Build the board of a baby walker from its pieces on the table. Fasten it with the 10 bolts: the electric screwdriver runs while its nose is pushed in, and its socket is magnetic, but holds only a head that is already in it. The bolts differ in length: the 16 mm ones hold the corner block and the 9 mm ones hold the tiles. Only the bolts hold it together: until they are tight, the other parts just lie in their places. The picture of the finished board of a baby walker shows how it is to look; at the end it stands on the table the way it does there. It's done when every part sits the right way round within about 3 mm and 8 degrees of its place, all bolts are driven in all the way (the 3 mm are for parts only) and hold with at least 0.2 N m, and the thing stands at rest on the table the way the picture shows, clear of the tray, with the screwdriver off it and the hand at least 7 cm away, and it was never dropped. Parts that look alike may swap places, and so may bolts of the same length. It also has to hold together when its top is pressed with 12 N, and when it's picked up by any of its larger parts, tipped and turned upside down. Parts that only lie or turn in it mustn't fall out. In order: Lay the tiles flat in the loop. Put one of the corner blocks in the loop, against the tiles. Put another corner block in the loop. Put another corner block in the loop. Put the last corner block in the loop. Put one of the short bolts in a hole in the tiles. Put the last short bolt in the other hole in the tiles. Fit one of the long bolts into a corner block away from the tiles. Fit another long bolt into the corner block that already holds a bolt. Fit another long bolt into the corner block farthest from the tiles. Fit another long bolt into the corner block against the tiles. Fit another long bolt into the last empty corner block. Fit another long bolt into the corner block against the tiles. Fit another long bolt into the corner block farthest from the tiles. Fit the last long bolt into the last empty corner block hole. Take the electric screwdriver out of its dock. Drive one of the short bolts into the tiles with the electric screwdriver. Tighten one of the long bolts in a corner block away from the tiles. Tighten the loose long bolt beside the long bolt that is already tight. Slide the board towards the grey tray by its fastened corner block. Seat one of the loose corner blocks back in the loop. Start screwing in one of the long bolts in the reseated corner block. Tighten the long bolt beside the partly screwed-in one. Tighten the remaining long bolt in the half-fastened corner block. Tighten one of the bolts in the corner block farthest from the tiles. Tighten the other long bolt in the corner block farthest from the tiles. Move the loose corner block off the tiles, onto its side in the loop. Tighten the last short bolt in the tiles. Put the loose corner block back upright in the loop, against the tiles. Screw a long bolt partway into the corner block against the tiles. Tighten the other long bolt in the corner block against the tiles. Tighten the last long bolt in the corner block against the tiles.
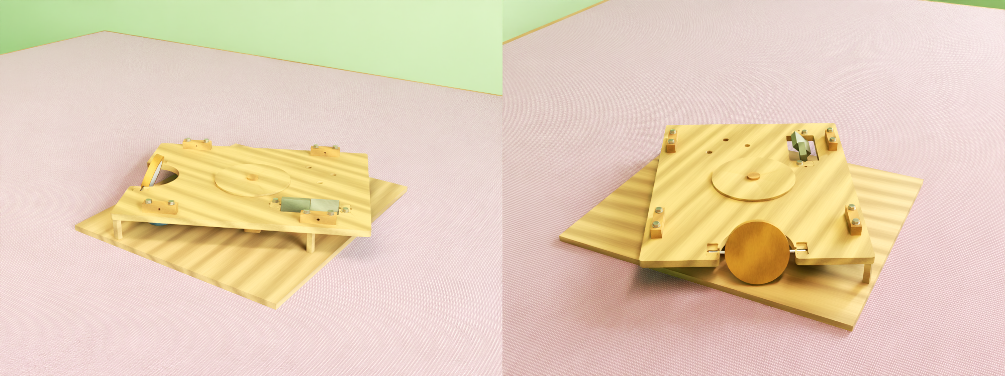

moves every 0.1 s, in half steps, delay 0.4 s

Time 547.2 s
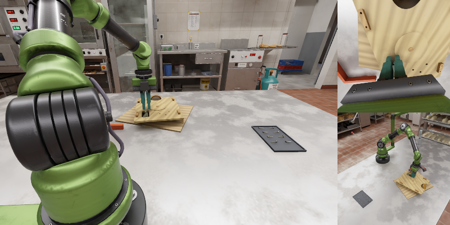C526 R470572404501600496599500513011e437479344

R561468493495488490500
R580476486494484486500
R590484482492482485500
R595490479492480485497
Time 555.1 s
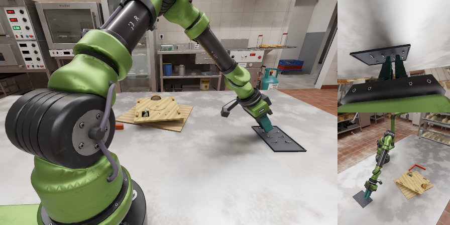C526 R582577366562579503495500600013e490481345

R500510500
R500510500
R499510501
R500500500
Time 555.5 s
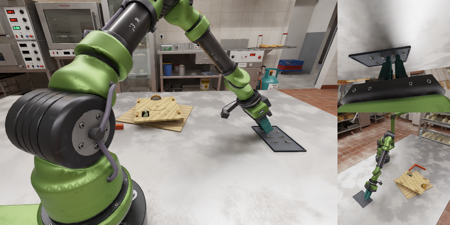C526 R582578367562579503495500600013e491482346

hold
hold
hold
hold
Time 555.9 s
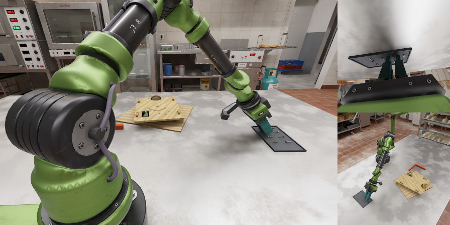C526 R582579366562579503495500600013e491483347

hold
R500500500500500500495
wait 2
R500500500500500500504
R499500501500500500497
hold
R500500500
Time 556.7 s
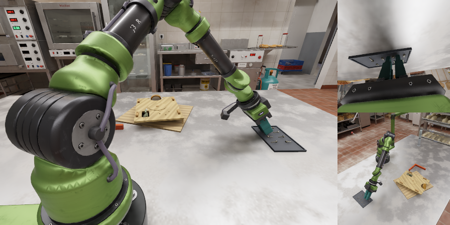C526 R582579366561579503495500600013e491483346

R501500499500500500504
R500500500
R500500500500500500504
hold
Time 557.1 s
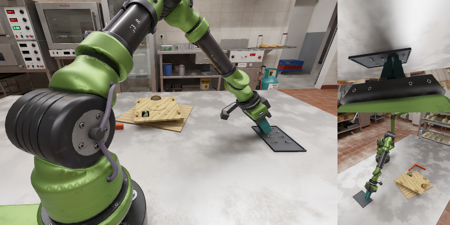C526 R582579367562579503495500600007e491483346

hold
hold
hold
hold
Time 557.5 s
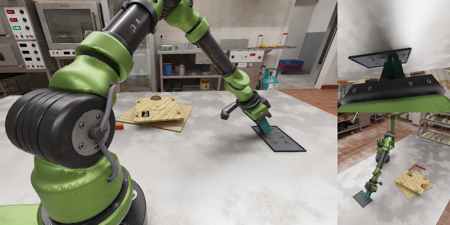C526 R582579366561579503495500600006e491483346

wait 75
R500498500
R500492500
R496482502
R492468506500500506500
R482456514501498511500
R470446524502494518500
R455446532503492527500
R442450540502490537500
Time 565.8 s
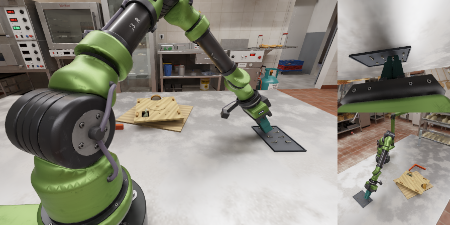C526 R581577367562579503495500600006e490482346

R431460546502488542500
R424470545501486547500
R417482544498486550500
R414488544495486553500
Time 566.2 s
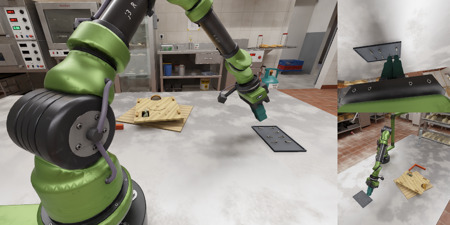C526 R575567371551586506492498600006e490473337

R411494544493486553500
R410496542490486553500
R408502538488486552500
R409508531485486552500
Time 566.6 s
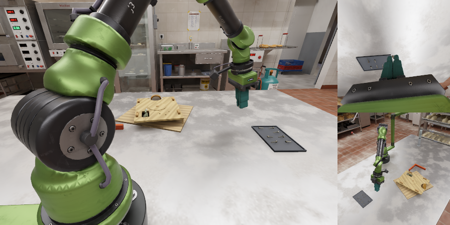C526 R559560380520598509484494598006e494470331

R409512526483484552500
R409516520480484552500
R413518515478486548500
R423520511479488541500
